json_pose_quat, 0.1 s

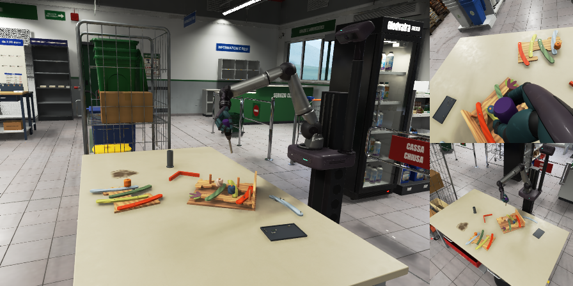R 556 -25 320, -29 72 -63, 93 5 -37, 3, tips 16 41 122, 23 58 124, 6 59 124, -10 43 56, -22 42 51. Base. Camera 1208 1304 573, -39 -90 -22, -92 39 3
{"arm": {"position": [0.556, -0.025, 0.320], "rotation": [0.405, -0.674, -0.600, -0.148], "gripper": 0.003, "thumb": [0.016, 0.041, 0.122], "index": [0.023, 0.058, 0.124], "middle": [0.006, 0.059, 0.124], "ring": [-0.010, 0.043, 0.056], "little": [-0.022, 0.042, 0.051]}, "base": [0.000, 0.000, 0.000]}

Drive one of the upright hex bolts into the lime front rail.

{"arm": {"position": [0.521, 0.024, 0.311], "rotation": [0.431, -0.600, -0.663, -0.123], "gripper": 0.000, "thumb": [0.018, 0.047, 0.121], "index": [0.023, 0.054, 0.123], "middle": [0.006, 0.055, 0.122], "ring": [-0.011, 0.042, 0.056], "little": [-0.021, 0.042, 0.051]}}
